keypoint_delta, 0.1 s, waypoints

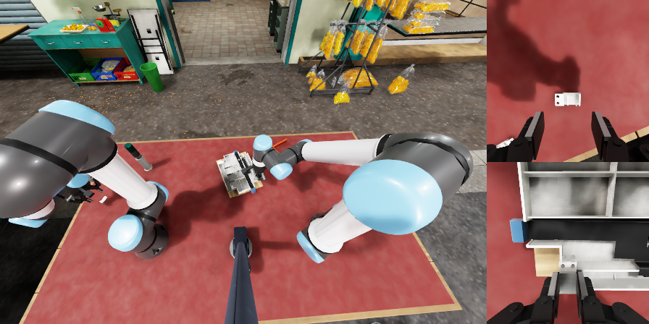R 82 791 441, 1 100 0, -37 0 93, 17. L -764 780 325, 0 100 2, -44 1 -90, 50. Camera 852, 0 83 56, 100 0 0

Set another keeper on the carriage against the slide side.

R500500499505500489495500515 L501499500498500499499501499
